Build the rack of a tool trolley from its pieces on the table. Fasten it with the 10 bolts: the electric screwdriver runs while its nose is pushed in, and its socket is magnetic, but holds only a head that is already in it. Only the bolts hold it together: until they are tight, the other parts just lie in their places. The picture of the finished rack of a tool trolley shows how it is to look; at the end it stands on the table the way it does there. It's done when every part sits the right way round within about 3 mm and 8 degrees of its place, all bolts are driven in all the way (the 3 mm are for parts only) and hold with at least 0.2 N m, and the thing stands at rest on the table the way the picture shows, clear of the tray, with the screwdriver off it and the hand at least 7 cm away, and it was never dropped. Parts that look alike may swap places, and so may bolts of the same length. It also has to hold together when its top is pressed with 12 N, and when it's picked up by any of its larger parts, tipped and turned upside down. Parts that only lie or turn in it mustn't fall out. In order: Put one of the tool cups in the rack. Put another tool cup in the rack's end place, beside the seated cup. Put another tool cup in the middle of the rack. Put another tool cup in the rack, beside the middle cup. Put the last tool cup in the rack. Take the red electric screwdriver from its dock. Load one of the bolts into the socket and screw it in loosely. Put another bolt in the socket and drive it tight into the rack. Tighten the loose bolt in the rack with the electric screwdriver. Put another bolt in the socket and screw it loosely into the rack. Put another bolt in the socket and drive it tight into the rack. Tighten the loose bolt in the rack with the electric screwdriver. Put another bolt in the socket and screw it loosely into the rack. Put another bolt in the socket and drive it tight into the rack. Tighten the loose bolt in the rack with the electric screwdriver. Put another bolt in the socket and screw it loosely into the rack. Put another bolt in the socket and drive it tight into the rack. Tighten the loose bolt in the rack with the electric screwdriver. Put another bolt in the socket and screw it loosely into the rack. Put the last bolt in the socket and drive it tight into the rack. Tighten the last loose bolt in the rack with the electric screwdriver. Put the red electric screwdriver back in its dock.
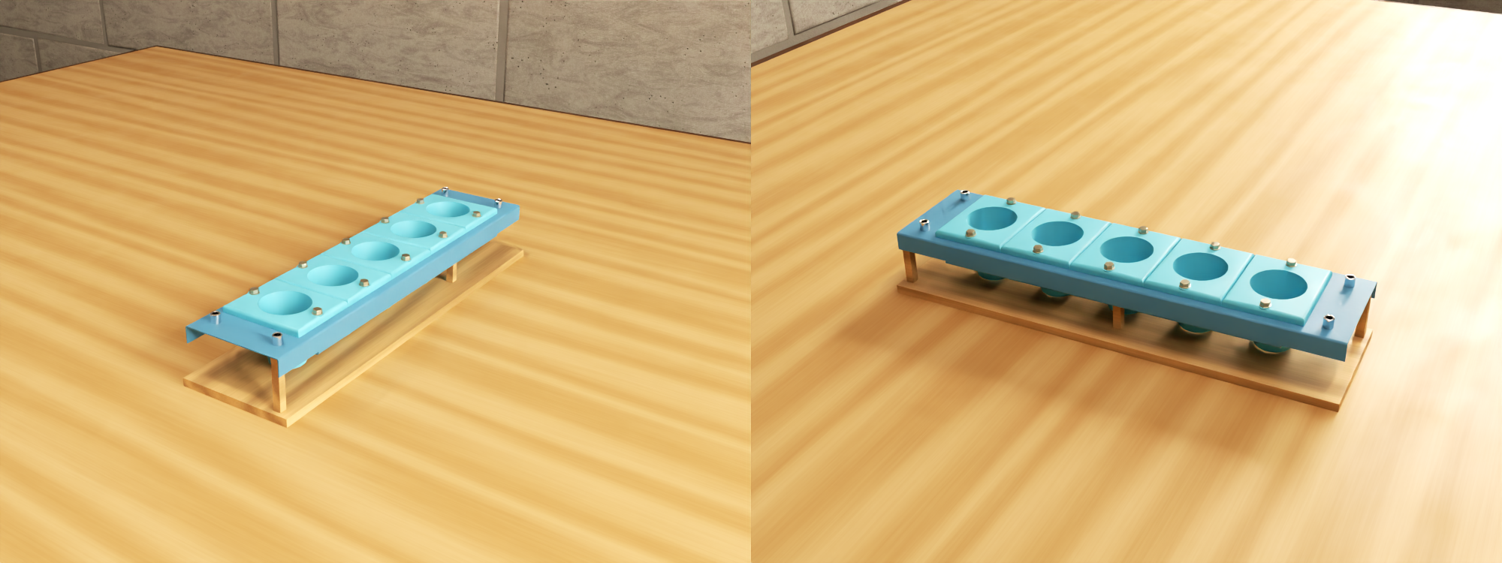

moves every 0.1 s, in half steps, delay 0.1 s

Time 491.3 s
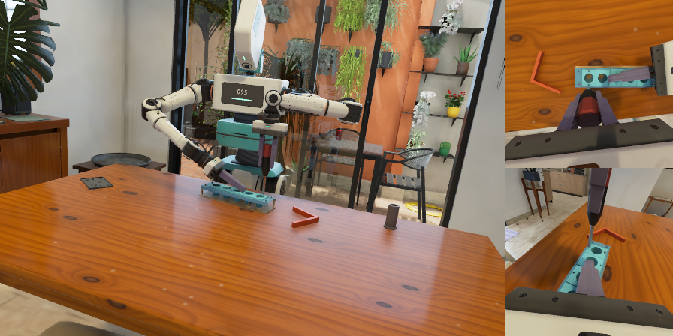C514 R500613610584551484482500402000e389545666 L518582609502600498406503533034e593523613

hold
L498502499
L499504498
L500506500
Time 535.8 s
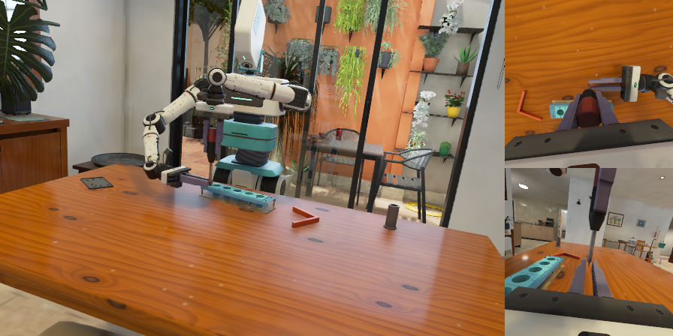C514 R468600582591502458458500409018e390562678 L467568584503600500406503533034e538514602

R499506502
R499504502
hold
hold
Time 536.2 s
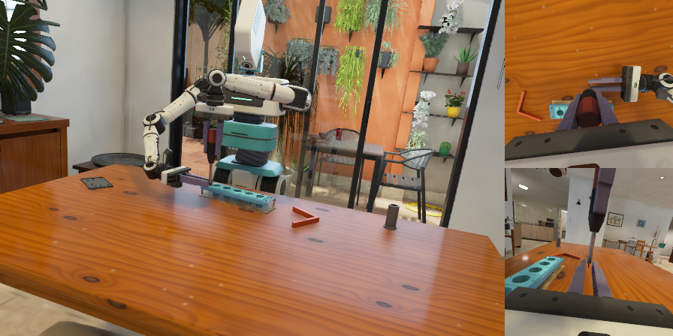C514 R468600583591503458458501409016e390563678 L467569584503600499406503533034e538514602

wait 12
L500494500
L500488500
L500476500
L502466501
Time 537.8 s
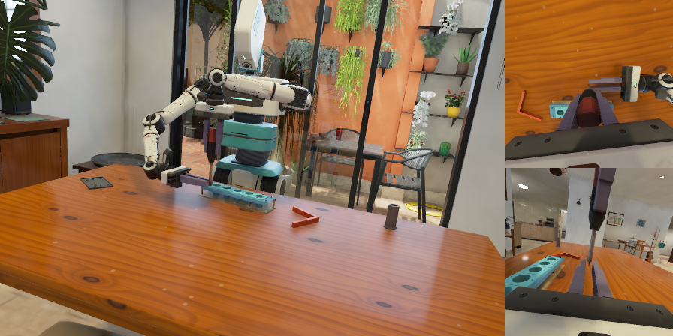C514 R468601583591503458458501409016e390563678 L467568584503600499406503533034e538513602

L510466506
L527476513
R505500505501498502500 L544492523
R513502517502496508500 L559508533
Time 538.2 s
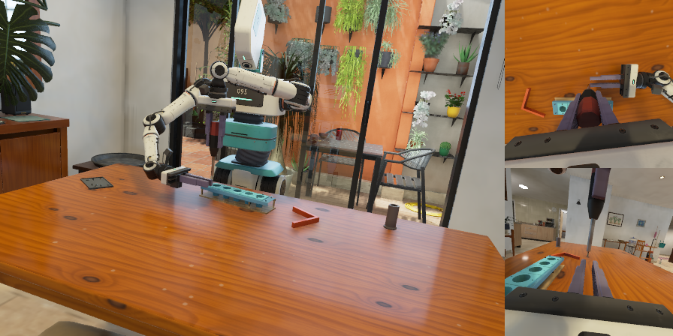C514 R468601583591503458458501409016e390563678 L469562586503600499406503533034e540511602

R524502533504494515500 L569516539
R532504549508490523500e460456507 L574518542
R542506561509486526500 L574518542
R545508566508484529500 L572518542
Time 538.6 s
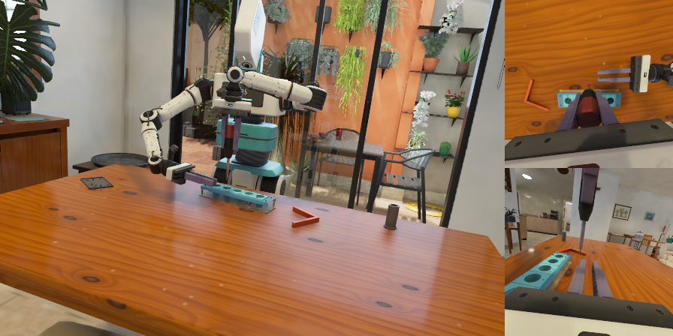C514 R473601590592514462462500407016e385557680 L484565594502600499406502533034e557513601

R544508567508484529500 L567518537
R541506563510486528500 L557520532
R538508560510486528500 L539522522
R537510558509484526500e507424459 L520524513
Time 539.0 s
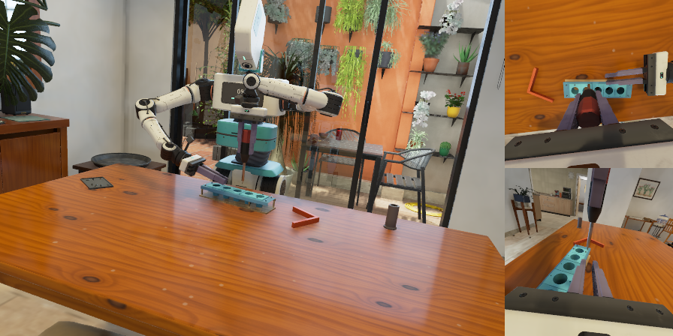C514 R482603604590536474472499404016e379545678 L498570602502600499406502533034e571517604

R530514550508486521497 L507520504
R520522534506492515509 L502516499
R511528518502496508500 L500510500
R504526507501498502500 L500504500
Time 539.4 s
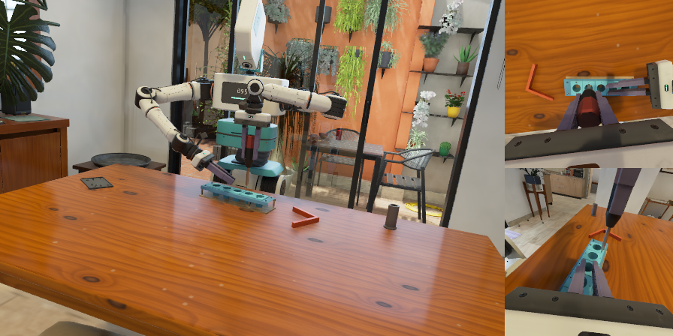C514 R488607615584551484481501402016e381533670 L501575603503600499406503533034e574519604

R501522502500498500497 L500500500
R499514498
R500510500 L500498500
R500508500
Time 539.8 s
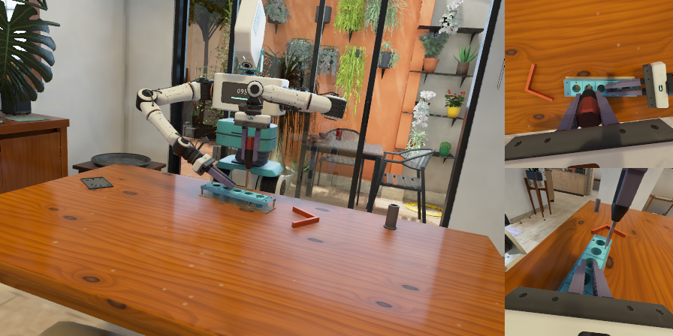C514 R489612615584552485482501402015e383536670 L501575603503600499406503533034e575520604

R500508500500500500509
R500510500501500502497
hold
R499510502502502501500
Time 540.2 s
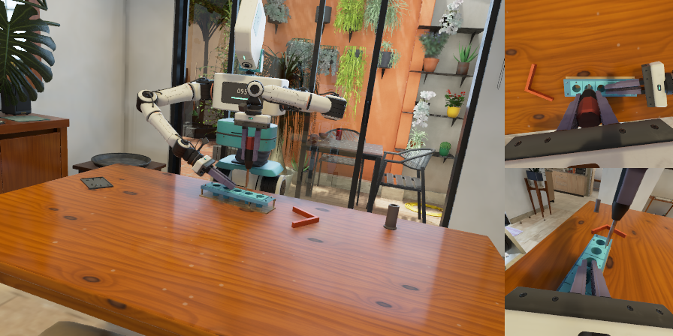C514 R489612615584552485483500402010e383537670 L501575603503600499406503533034e575520604

R499510502502502501509
R497510503502500501509
R496510501501500502497
R498510501501500502497
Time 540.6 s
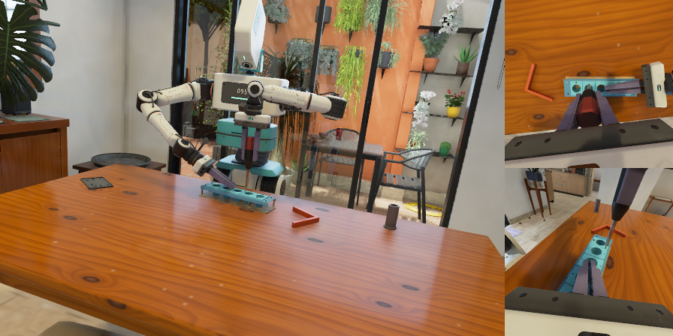C514 R489612615584551485482500402012e383537670 L501575603503600499406503533034e575520604

hold
hold
R499510502502502501496
hold
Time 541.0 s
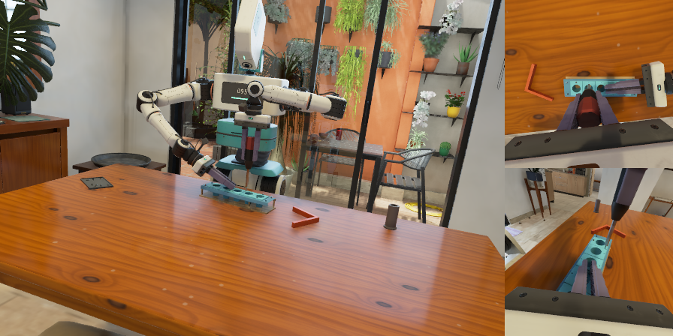C514 R489612615585551485482500402009e383537670 L501575603503600499406503533034e575520604

hold
hold
R499510504501498504497
hold
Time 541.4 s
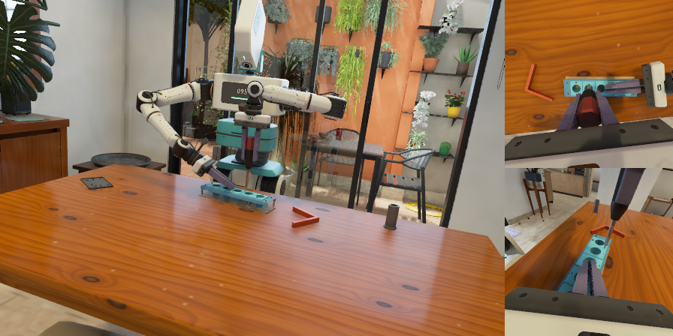C514 R489612615585551484481500402006e382537670 L501575603503600499406503533034e575520604

hold
hold
hold
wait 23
L499502498
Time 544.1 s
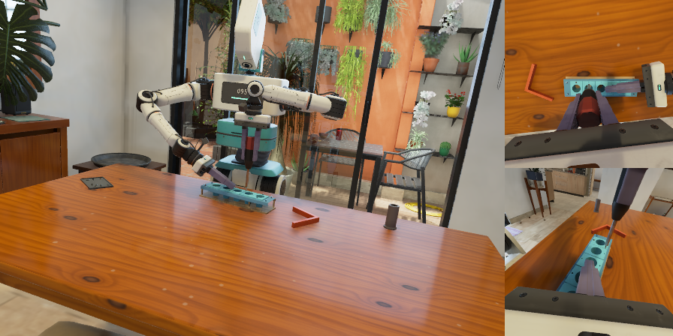C514 R489612615584552485482500402000e383537670 L501575603503600499406503533034e575520604

L499506496
L499508496
L499508496
L499510498
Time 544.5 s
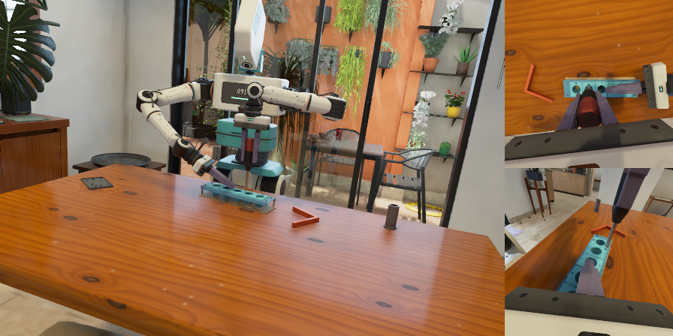C514 R489612615584552485482500402000e383537670 L501577603503600499406503533034e574520604

L500510500
L500508500
L500506500
L499504498
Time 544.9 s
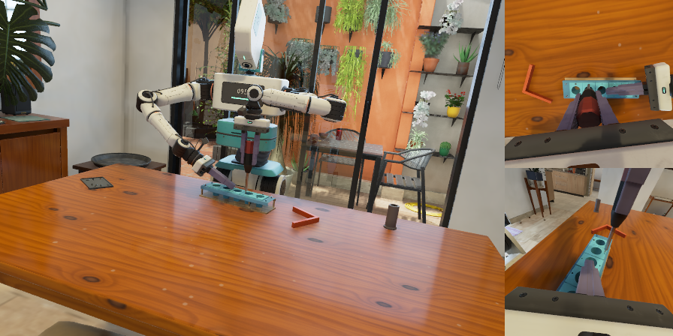C514 R489612615584552485482500402000e383537670 L501579603503600499406503533034e574521604

L499502498
L499502498
L502502499
hold
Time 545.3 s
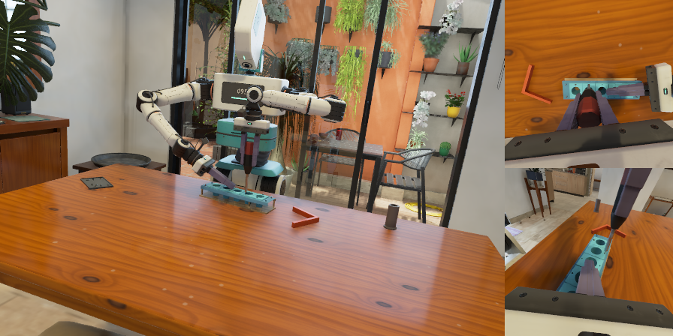C514 R489612615584552485482500402000e383537670 L501580602503600499406503533034e575522604

L502500501
L501500502
L499500502
hold
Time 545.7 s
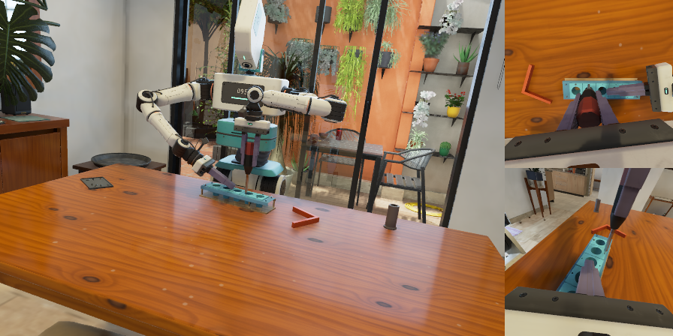C514 R489612615584552485482500402000e383537670 L501581603503600499406503533034e575522605

L498500499
L499502498
L500504500
L501502498
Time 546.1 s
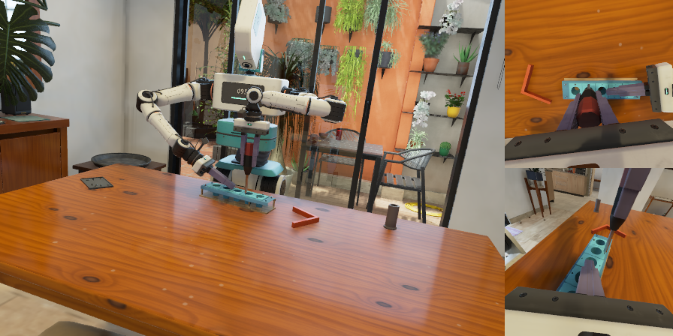C514 R489612615584552485482500402000e383537670 L501581603503600499406503533034e575522604

L501500496
hold
L502500499
L502500501
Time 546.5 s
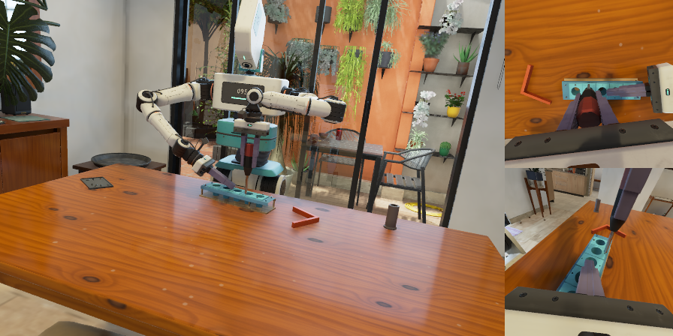C514 R489612615584552485482500402000e383537670 L501582602503600500406503533034e575523604

hold
L501500502
L499500502
hold
